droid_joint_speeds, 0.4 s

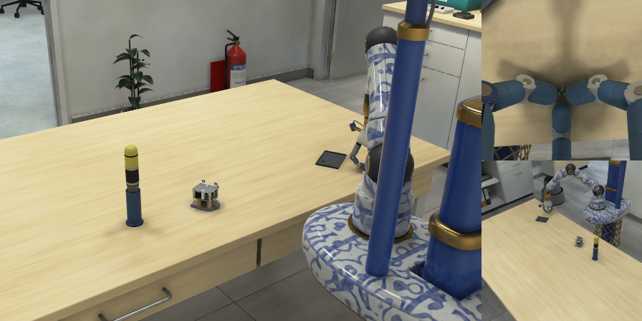R joints 38 43 -10 96 9 41 72, 405 -353 5, -1 0 -100, -58 -82 1, 11, tips 0 -13 132, 11 6 132, -12 7 132. Torso joints 456. Base. Camera -750 1092 884, 71 -56 -43, -61 -79 3

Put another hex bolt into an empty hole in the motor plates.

[0.00, -0.02, -0.01, 0.00, 0.00, 0.02, 0.00, 0.93, 0.000, 0.000, 0.000, 0.000, 0.000, 0.000, 0.000, 0.000, 0.000, 0.000, 0.000, 0.000, 0.000]
